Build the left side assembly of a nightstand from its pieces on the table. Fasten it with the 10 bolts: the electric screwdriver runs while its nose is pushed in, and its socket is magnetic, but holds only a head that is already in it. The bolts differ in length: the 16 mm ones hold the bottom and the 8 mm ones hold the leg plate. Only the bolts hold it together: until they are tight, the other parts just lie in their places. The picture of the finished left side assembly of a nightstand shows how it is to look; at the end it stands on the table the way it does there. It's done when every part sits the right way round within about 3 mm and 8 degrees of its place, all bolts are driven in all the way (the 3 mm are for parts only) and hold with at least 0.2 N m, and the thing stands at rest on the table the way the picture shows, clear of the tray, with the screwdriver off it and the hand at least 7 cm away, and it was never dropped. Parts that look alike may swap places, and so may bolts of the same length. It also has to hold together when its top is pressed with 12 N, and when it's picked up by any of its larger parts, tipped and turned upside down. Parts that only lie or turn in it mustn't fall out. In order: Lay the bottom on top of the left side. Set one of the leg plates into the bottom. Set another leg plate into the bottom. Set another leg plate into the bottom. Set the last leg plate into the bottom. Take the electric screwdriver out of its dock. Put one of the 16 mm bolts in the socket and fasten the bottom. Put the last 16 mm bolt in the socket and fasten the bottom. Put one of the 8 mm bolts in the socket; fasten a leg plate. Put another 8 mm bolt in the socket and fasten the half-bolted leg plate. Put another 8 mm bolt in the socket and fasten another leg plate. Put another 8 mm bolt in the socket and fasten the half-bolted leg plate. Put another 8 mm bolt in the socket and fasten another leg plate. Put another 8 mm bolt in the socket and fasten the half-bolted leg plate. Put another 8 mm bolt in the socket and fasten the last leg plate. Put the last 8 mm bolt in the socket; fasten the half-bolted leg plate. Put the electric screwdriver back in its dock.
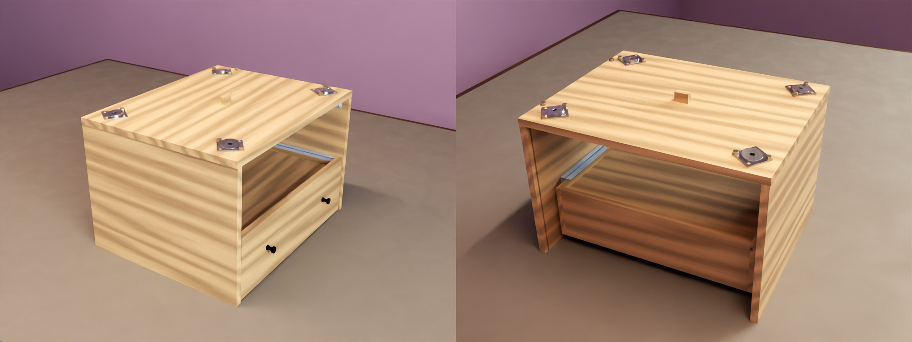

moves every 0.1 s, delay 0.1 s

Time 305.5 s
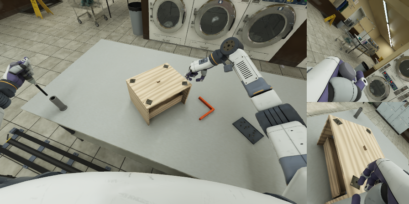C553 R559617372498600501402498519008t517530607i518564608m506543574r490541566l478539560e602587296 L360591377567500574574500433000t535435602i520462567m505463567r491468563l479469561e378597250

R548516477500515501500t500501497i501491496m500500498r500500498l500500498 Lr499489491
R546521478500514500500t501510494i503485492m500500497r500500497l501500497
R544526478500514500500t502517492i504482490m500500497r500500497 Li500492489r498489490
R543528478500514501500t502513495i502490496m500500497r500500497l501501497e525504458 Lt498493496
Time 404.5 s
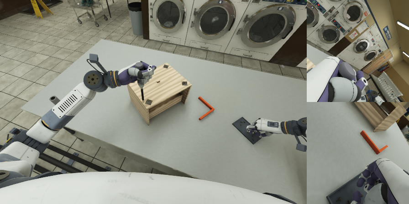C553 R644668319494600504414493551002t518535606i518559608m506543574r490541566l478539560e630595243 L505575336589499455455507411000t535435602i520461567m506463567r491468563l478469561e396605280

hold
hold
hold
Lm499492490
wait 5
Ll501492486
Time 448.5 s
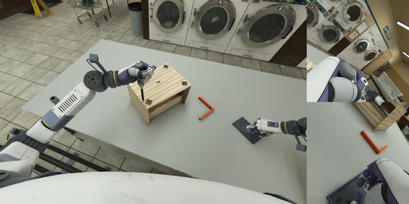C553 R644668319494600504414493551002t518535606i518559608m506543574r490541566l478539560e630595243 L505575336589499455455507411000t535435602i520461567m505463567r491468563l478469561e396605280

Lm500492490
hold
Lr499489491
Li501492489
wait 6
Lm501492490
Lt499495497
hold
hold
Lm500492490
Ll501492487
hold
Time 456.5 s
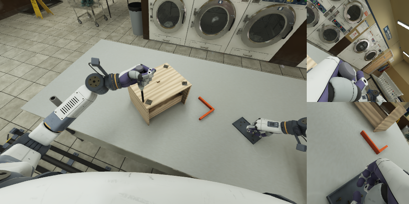C553 R644668319494600504414493551002t518535606i518559608m506543574r490541566l478539560e630595243 L504579336589499455455507411000t535435602i520461567m505463567r491468563l478469561e397606279

hold
Lm501492490
hold
Li501492489
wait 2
L500501500
L500503500m500492490
L500506500t498496497
L500508500
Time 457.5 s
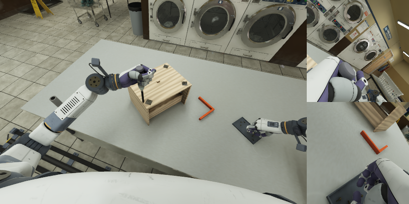C553 R644668319494600504414493551002t518535606i518559608m506543574r490541566l478539560e630595243 L505579336589499455455507411000t535435602i520461567m506463567r491468563l478469561e397607278

L500508500r498489491
L500509500i500492489m499492490
L500509501
L499509501
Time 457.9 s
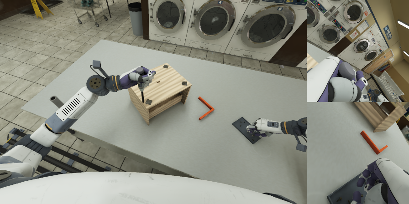C553 R644668319494600504414493551002t518535606i518559608m506543574r490541566l478539560e630595243 L505581336589500455455508411000t535435602i520461567m506463567r491468563l479469561e397608278

Lt499496498
hold
hold
hold
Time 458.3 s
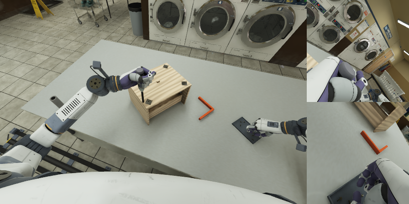C553 R643668319494600504414493551002t518535606i518559608m506543574r490541566l478539560e629595244 L505581336589501455455508411000t535435602i520461567m505463567r491467563l479469561e397607278

hold
Li501493489
hold
L499509503r499489490
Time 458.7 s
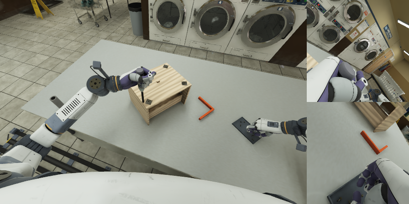C553 R643668319494600504414493551002t518535606i518559608m506543574r490541566l478539560e629595244 L505582336589501455455508411000t535435602i520461567m505463567r491467563l479469561e397608278

hold
hold
hold
hold
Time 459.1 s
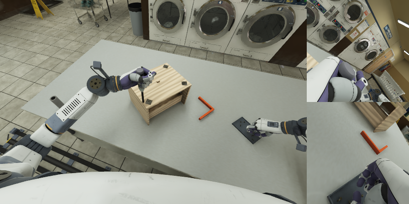C553 R643668319494600504414493551002t518535606i518559608m506543574r490541566l478539560e629595244 L505582336589501455455508411000t535435602i520461567m505463567r491468563l479469561e397608278

hold
L498509502
Lm500491490
Li501492489
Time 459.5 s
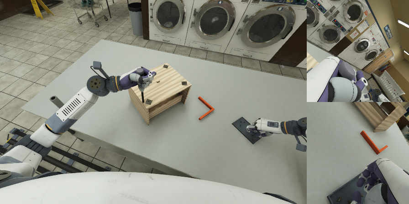C553 R643668319494600504414493551002t518535606i518559608m506543574r490541566l478539560e629595244 L505582336589501455455508411000t535435602i520461567m505463567r491468563l479469561e397608278

Lt500495497l501492486
hold
hold
hold
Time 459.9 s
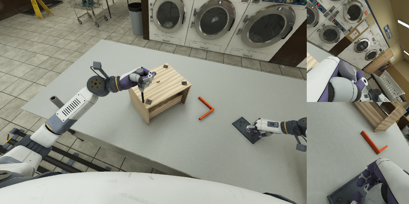C553 R643668319494600504414493551002t518535606i518559608m506543574r490541566l478539560e629595244 L505582336589501455455508411000t535435602i520461567m505463567r491468563l479469561e397608278

Ll500492486
L499508502
hold
L499508502
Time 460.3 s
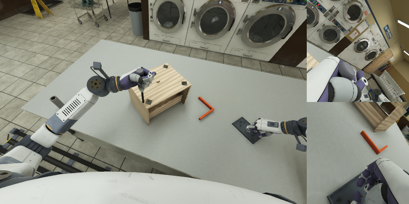C553 R643668319494600504414493551002t518535606i518559608m506543574r490541566l478539560e629595243 L505582336589501455455508411000t535435602i520461567m505463567r491468563l479469561e397608278

hold
Lm500492490
Lt498495497
L499508502
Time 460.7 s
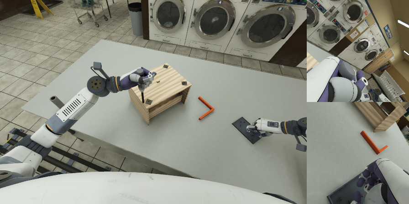C553 R643667319494600504414493551002t518535606i518559608m506543574r490541566l478539560e629595243 L505582336589501455455508411000t535435602i520461567m506463567r491468563l479469561e397608278

hold
L498508502
hold
hold
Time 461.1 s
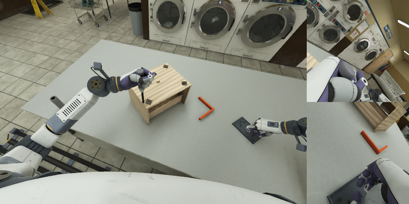C553 R644667319494600504414493551002t518535606i518559608m506543574r490541566l478539560e629595243 L505583336589501455455508411000t535435602i520461567m506463567r491468563l479469561e397608278

L499508503l499492487
hold
L498508502
L498508502r498489491
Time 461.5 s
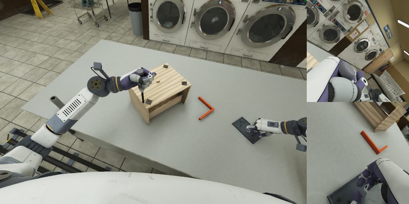C553 R644667319494600504414493551002t518535606i518559608m506543574r490541566l478539560e629595244 L505583336589501455455508411000t535435602i520461567m506463567r491468563l479469561e397608278

hold
L499508502t499495496l500492486
hold
hold
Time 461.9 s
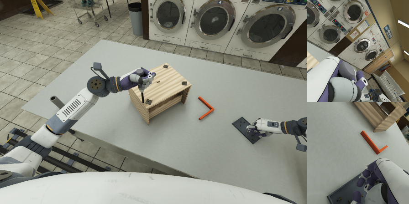C553 R643667319494600504414493551002t518535606i518559608m506543574r490541566l478539560e629595244 L505583336590501456456508411000t535435602i520461567m506462567r491467564l479469561e397608278

hold
hold
Lm499492489r499489490
hold
Lt499496498
hold
hold
hold
hold
hold
hold
Lm500492489
Ll501492486
hold
Li501493489
Lr498489490l500492486
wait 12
Ll499492486
hold
hold
hold
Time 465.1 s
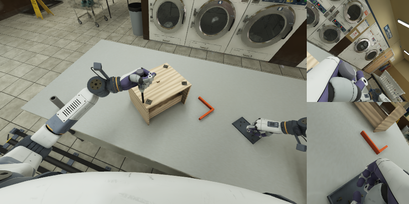C553 R643667319494600504414493551002t518535606i518559608m506543574r490541566l478539560e629595244 L505583336589501455455508411000t535435602i520461567m506463567r491468563l479469561e397608278

Ll500492486
hold
hold
hold
hold
Lm500492490l500492485
Lr499489490
hold
hold
hold
hold
Lr499489491
hold
hold
hold
hold
Lm499492490
hold
Lr498489491
Ll501492486
hold
hold
Ll500492486
hold
Li500492489
hold
hold
hold
hold
Lm500492490
Lr499489490
Li501493489
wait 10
Lr498489491
hold
hold
hold
Ll499492487
hold
hold
hold
Ll500492486
hold
hold
Lr499489490
hold
hold
hold
hold
Ll500492486
hold
hold
Li501493489
hold
hold
Ll501492486
hold
hold
Ll500492486
hold
hold
hold
Lr498489490
hold
hold
hold
hold
hold
Lr498489491
hold
hold
hold
hold
hold
Lr499489490
hold
hold
Ll499492487
hold
hold
Ll500492487
hold
hold
hold
hold
hold
Lt499496498
hold
hold
hold
Ll500492486
hold
hold
Lr499489491
Lt499495497
hold
hold
hold
hold
hold
hold
Lr498489491
Lt499495496
hold
Ll501492486
hold
hold
Lr498489490l500492486
hold
hold
hold
Lt499496498
Lr499489490
hold
hold
Li500493488
hold
hold
hold
hold
hold
hold
hold
hold
Li501493489
Lr499489491
Ll499492487
hold
hold
Ll500492487
hold
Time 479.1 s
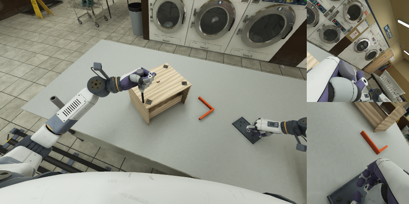C553 R643667319494600504414493551002t518535606i518559608m506543574r490541566l478539560e629595244 L505583336589501455455508411000t535434601i520461567m505463567r491468563l479469561e397608278

hold
hold
Lr498489491
hold
Li501492489
Lt499495497
hold
Ll500492486
Lr498489490
hold
hold
hold
hold
Lr499489490
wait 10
Lt498495496l501492486
hold
hold
hold
Lr499489491l500492486
Lt499496498
hold
hold
hold
hold
hold
Lr498489491
hold
hold
hold
Ll500492487
R499499501t500499500i500501500 L498506503
R499494501 L498501502
R499490501 L499492502
R499488501t500499500 L499478502m500492489r499489490
R500490500 L499466501e491483514
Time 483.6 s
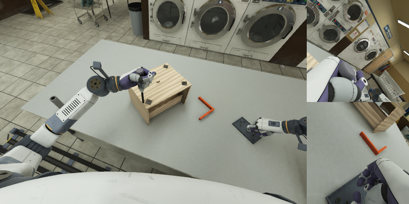C553 R643665319494600504414493551003t518534606i518560608m506544574r490541566l478539560e630594242 L505581336589500455455507411000t535435602i520461567m505463567r490467563l479469561e397607278

R501494500 L499461499l500492487
L500464499
L501474500
L500485500
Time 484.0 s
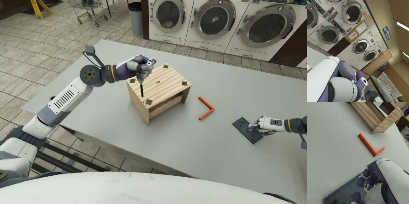C553 R644662319494600504414493551004t518533606i518560608m506544574r490541566l478539560e631593241 L504567336589499455455507411000t535435602i520461567m505463567r491468563l478469561e394600284

L500493500
hold
hold
hold
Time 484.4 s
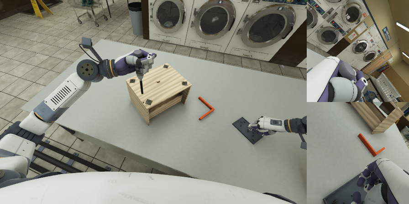C553 R644663319494600504414493551004t518533606i518560608m506544574r490541566l478539560e631593241 L505563336589499455455507411000t535435602i520461567m505463567r491468563l478469561e394598286

hold
hold
Li501492490 B498493500
Lm500492490 B494479500
B490463500
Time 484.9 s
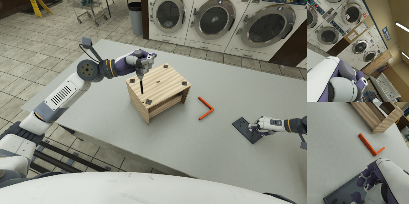C553 R644662319495600504414494551004t518533606i518560608m506544574r490541566l478539560e632593241 L505563336589499455455507411000t535435602i520461567m505463567r491468563l478469561e394598285

R504502498 B488453501
B487452501
B489460500
B493475500
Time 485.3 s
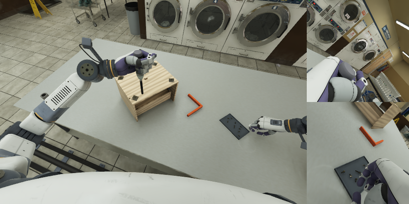C553 R643663319494600504414493551004t518533606i518560608m506544574r490541566l478539560e630593241 L504563336589499455455507411000t535435602i520461567m505463567r491468563l478469561e392598286

L493500502t500496498
hold
hold
Li501492489
